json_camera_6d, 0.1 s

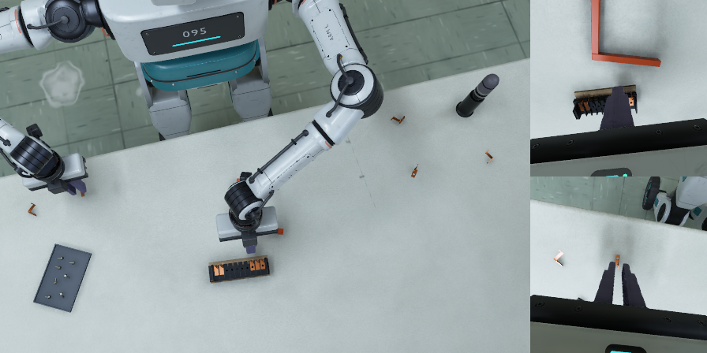R -469 29 1264, 0 28 96, 97 -25 8, 14. L -36 171 1223, 2 48 88, 99 -15 6, 0. Base. Camera 1278, 1 -28 -96
{"right": {"position": [-0.469, 0.029, 1.264], "rotation": [-0.257, -0.928, 0.268, 0.966, -0.246, 0.076], "gripper": 0.014}, "left": {"position": [-0.036, 0.171, 1.223], "rotation": [-0.158, -0.865, 0.477, 0.987, -0.150, 0.056], "gripper": 0.000}, "base": [0.000, 0.000, 0.000]}

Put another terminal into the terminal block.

{"right": {"position": [-0.470, 0.028, 1.276], "rotation": [-0.258, -0.928, 0.269, 0.966, -0.246, 0.076], "gripper": 0.014}, "left": {"position": [-0.036, 0.171, 1.223], "rotation": [-0.158, -0.864, 0.477, 0.987, -0.150, 0.055], "gripper": 0.000}, "base": [0.000, 0.000, 0.000]}
